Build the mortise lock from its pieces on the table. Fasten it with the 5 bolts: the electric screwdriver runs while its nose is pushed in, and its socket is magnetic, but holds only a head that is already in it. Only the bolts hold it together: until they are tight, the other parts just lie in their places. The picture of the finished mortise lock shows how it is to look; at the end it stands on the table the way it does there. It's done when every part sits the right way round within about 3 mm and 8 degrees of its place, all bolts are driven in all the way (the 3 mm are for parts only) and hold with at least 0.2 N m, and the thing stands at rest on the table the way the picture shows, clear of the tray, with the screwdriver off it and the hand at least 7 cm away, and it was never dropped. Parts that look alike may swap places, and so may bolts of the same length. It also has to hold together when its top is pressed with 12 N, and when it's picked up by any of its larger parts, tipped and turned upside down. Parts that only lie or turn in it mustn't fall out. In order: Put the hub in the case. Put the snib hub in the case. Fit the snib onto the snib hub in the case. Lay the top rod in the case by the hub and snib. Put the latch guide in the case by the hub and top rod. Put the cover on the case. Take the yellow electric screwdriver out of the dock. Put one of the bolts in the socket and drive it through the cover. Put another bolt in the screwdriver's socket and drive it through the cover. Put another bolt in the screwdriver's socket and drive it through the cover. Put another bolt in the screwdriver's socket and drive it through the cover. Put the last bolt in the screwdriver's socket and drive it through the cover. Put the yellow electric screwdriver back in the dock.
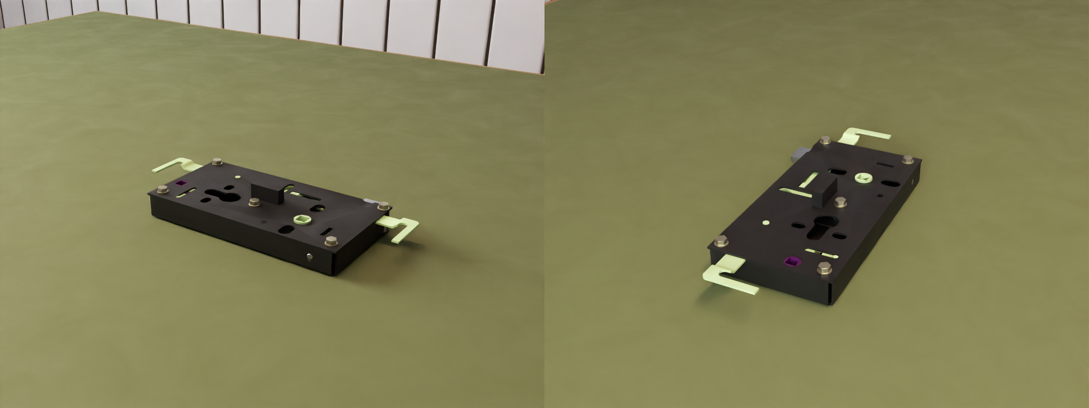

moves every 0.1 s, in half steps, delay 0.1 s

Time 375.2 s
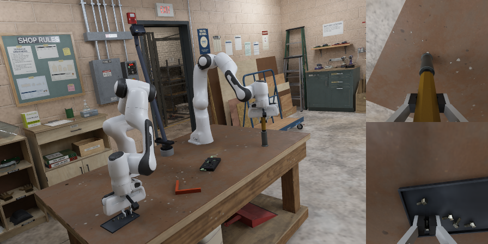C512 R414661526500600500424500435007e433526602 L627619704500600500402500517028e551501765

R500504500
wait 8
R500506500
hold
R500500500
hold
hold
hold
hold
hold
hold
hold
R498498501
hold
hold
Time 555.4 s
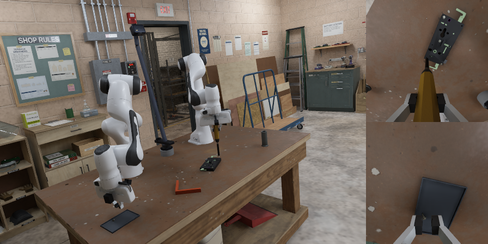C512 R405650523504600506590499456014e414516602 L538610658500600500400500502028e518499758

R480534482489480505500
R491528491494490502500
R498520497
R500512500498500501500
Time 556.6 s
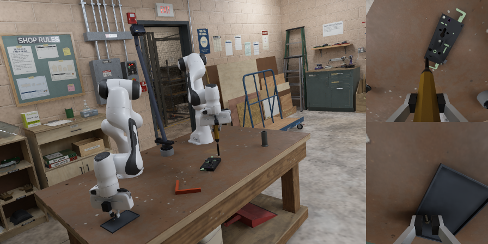C512 R401657520500600500595500469014e414522596 L538610658500600500400500502028e518499758

hold
hold
hold
hold
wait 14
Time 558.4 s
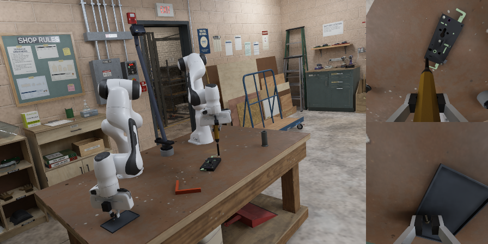C512 R401657520500600500595500469014e414522596 L538610658500600500400500502028e518499758

hold
hold
hold
hold
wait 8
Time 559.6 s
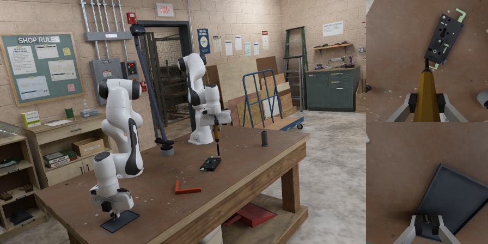C512 R401657520500600500595500469014e414522596 L538610658500600500400500502028e518499758

hold
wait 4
L502504499
L503508498
L503508498
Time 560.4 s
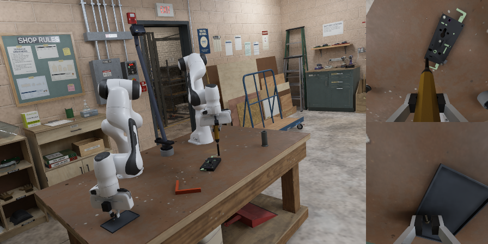C512 R401657520500600500595500469014e414522596 L538611658500600501400500502028e519499757

L502506499
hold
L501502502
hold
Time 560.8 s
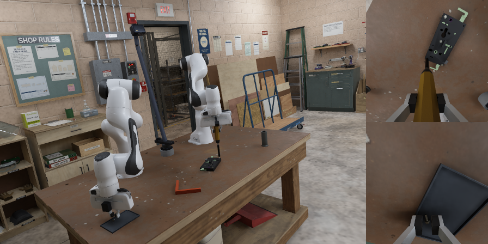C512 R401657520500600500595500469014e414522596 L539612657500600501400500502028e522499757

L498500501
L496502501
hold
L500500497
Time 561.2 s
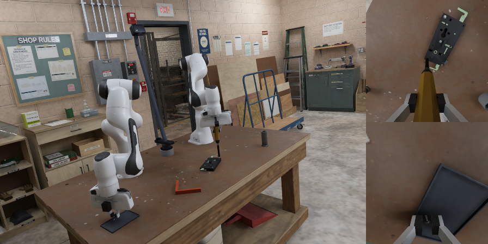C512 R401657520500600500595500469014e414522596 L538612657501600500400501502028e521499757

L502500496
L504500499
hold
L500498503
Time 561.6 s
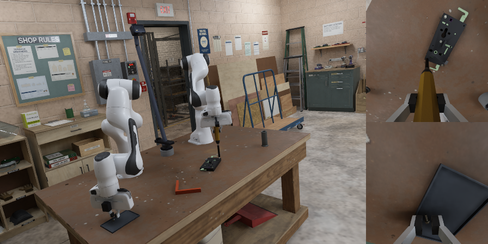C512 R401657520500600500595500469014e414522596 L539613657500600500400500502028e523499756

L497500502
L497500500
L498500497
L502498496
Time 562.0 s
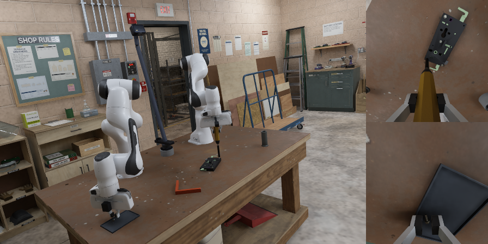C512 R401657520500600500595500469014e414522596 L538613657501600500400500502028e523499756

L503498498
L504500502
L502500503
L498500504
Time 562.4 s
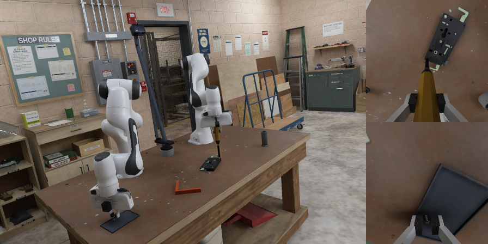C512 R401657520500600500595500469014e414522596 L539613657500600500400500502028e524499756

L494500502500500497500
L496500498
L500500497
L503500498
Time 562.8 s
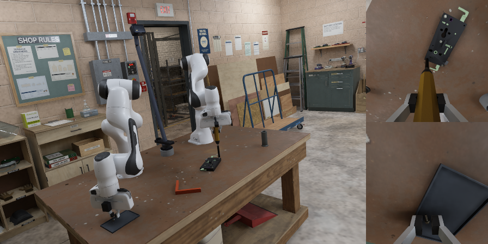C512 R401657520500600500595500469014e414522596 L538613657501600500400501502028e524499756

L503502500
hold
hold
L500498500
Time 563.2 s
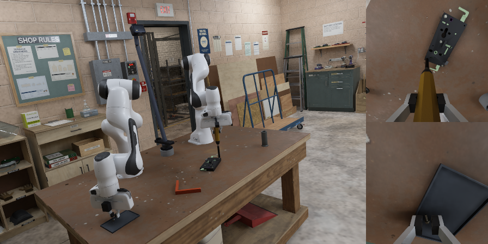C512 R401657520500600500595500469014e414522596 L539614657500600500400500502028e525499756

hold
hold
hold
L500500500
L500504500
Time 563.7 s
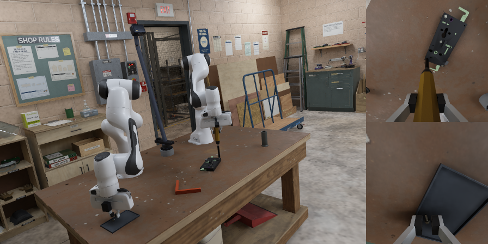C512 R401657520500600500595500469014e414522596 L539614657500600500400500502028e525499756

L500506500
L501508502
L501510502
L501510502
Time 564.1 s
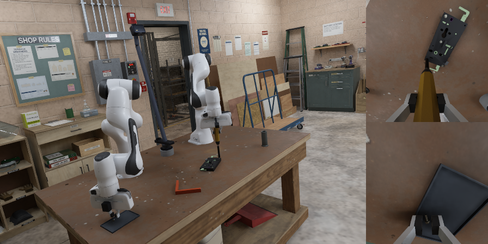C512 R401657520500600500595500469014e414522596 L539615657500600501400500502028e527499755

L501510502
hold
hold
L501510504
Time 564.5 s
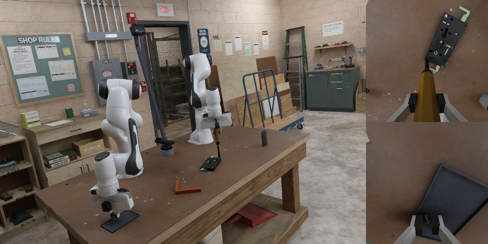C512 R401657520500600500595500469014e414522596 L539615657500600501400500502028e528499755

hold
L501510502
L501510502
hold
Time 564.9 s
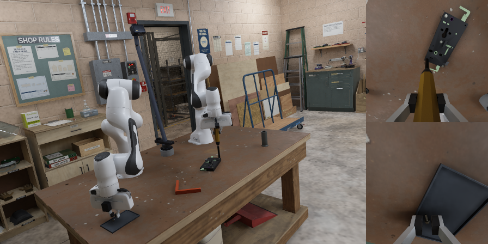C512 R401657520500600500595500469014e414522596 L539615657500600501400500502028e529499755

hold
L501510504
hold
hold
